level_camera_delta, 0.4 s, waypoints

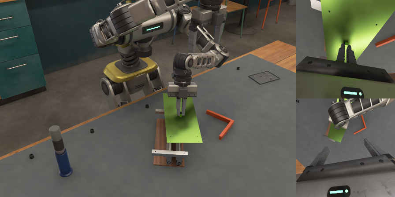R 192 368 824, 0 100 0, 80 0 61, 110. L 136 669 832, 0 96 -26, 100 0 0, 7. Base. Camera 785, 0 59 81, 100 -1 0

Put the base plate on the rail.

R500500500 L459511473499509500493 B500500500
